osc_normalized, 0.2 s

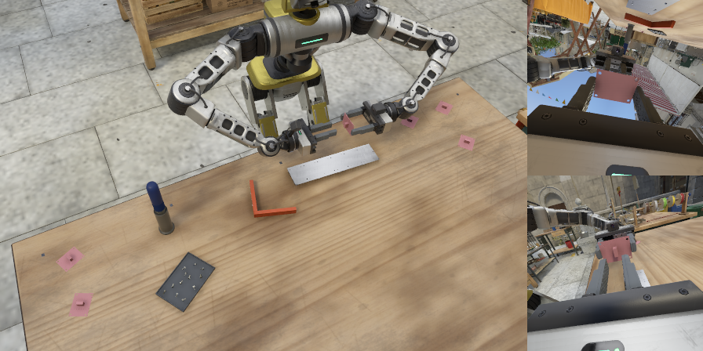R 390 -50 910, 0 100 0, 100 0 0, 24. L 391 18 911, 0 -100 0, 100 0 0, 62. Base. Camera 1164 -569 1876, -56 21 -80, 35 94 0

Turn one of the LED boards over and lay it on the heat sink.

[0.000, 0.000, 0.000, 0.000, 0.000, 0.000, 0.57, -0.007, -0.028, 0.004, -0.008, 0.007, 0.003, -0.02, 0.000, 0.000, 0.000]
